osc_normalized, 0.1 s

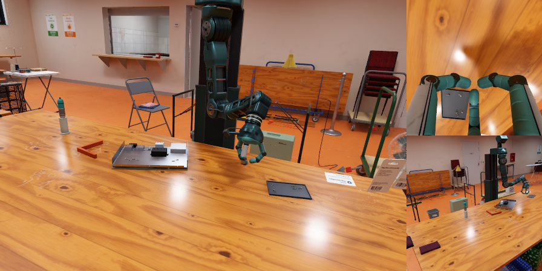R 358 193 73, 0 -1 -100, -95 30 -1, 15, tips 0 -16 136, 14 8 136, -14 8 136. Base. Camera 1263 180 494, -93 -17 -34, -19 98 5

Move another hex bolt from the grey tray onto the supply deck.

[0.021, 0.134, -0.007, 0.002, 0.003, 0.113, 0.78, 0.000, 0.000, 0.000, 0.000, 0.000, 0.000, 0.000, 0.000, 0.000, 0.000, 0.000, 0.000]
